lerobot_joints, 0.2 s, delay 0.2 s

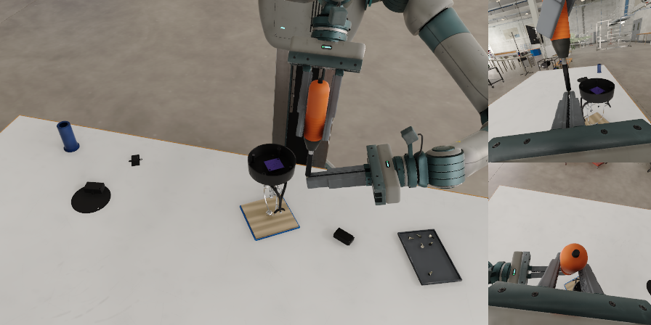R joints 112 6 -95 98 -104 86 -86, 650 90 1130, 57 0 -82, 0 -100 0, 36. L joints 46 46 -47 99 -58 48 -61, 636 101 991, 17 -96 -23, -99 -17 0, 3. Torso joints 689. Base. Camera 1274 125 1626, -71 -19 -68, -26 97 -1
{"right_j1.pos": 112.3, "right_j2.pos": 5.6, "right_j3.pos": -94.8, "right_j4.pos": 98.1, "right_j5.pos": -103.6, "right_j6.pos": 85.8, "right_j7.pos": -86.4, "right_grip.pos": 28, "left_j1.pos": 45.7, "left_j2.pos": 46.3, "left_j3.pos": -46.7, "left_j4.pos": 99.3, "left_j5.pos": -57.6, "left_j6.pos": 47.7, "left_j7.pos": -60.9, "left_grip.pos": 2, "t1.pos": 688.6, "forward.pos": 0.0, "left.pos": 0.0, "turn_left.pos": 0.0}

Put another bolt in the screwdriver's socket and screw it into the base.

{"right_j1.pos": 112.3, "right_j2.pos": 5.6, "right_j3.pos": -94.8, "right_j4.pos": 98.3, "right_j5.pos": -103.6, "right_j6.pos": 85.8, "right_j7.pos": -86.3, "right_grip.pos": 21, "left_j1.pos": 37.2, "left_j2.pos": 41.8, "left_j3.pos": -38.6, "left_j4.pos": 96.1, "left_j5.pos": -48.6, "left_j6.pos": 48.1, "left_j7.pos": -73.3, "left_grip.pos": 5, "t1.pos": 688.8, "forward.pos": 0.0, "left.pos": 0.0, "turn_left.pos": 0.0}
